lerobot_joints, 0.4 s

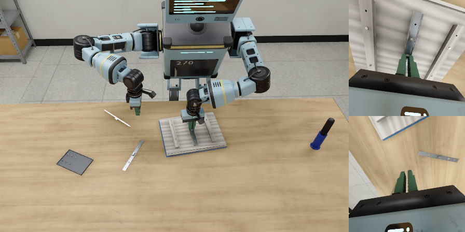R joints 146 65 -117 125 -83 81 -32, 416 -304 913, 0 0 -100, 100 -2 0, 7. L joints 120 7 -105 97 88 -75 99, 434 -32 806, 0 0 -100, 15 -99 0, 7. Torso joints 370. Base. Camera 1347 -165 1871, -68 3 -73, 4 100 0
{"right_j1.pos": 146.3, "right_j2.pos": 65.0, "right_j3.pos": -117.1, "right_j4.pos": 125.1, "right_j5.pos": -82.8, "right_j6.pos": 81.5, "right_j7.pos": -31.6, "right_grip.pos": 6, "left_j1.pos": 119.8, "left_j2.pos": 7.2, "left_j3.pos": -105.0, "left_j4.pos": 96.9, "left_j5.pos": 88.3, "left_j6.pos": -74.9, "left_j7.pos": 98.9, "left_grip.pos": 6, "t1.pos": 370.4, "forward.pos": 0.0, "left.pos": 0.0, "turn_left.pos": 0.0}

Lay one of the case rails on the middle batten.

{"right_j1.pos": 146.3, "right_j2.pos": 64.9, "right_j3.pos": -117.1, "right_j4.pos": 125.1, "right_j5.pos": -82.8, "right_j6.pos": 81.5, "right_j7.pos": -31.9, "right_grip.pos": 8, "left_j1.pos": 119.7, "left_j2.pos": 7.1, "left_j3.pos": -105.1, "left_j4.pos": 96.9, "left_j5.pos": 88.2, "left_j6.pos": -74.8, "left_j7.pos": 99.0, "left_grip.pos": 18, "t1.pos": 370.4, "forward.pos": 0.0, "left.pos": -0.1, "turn_left.pos": 0.0}
